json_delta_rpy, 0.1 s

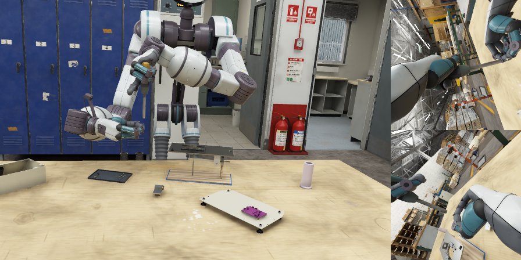R 742 -243 228, -16 99 -2, 98 15 -14, 0, tips 25 50 133, 28 66 135, 9 55 79. L 795 -206 397, 77 49 -40, -55 83 -5, 0, tips 85 -118 98, 31 -41 86, 8 -44 69. Base. Camera 1966 -312 532, -95 20 -24, 19 98 6

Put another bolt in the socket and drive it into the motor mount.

{"right": {"position": {"x": 0.1, "y": -0.3, "z": 1.9}, "thumb": {"thumb_x": 0.0, "thumb_y": 2.0, "thumb_z": -1.0}, "index": {"index_x": 0.0, "index_y": -2.0, "index_z": -1.0}}}
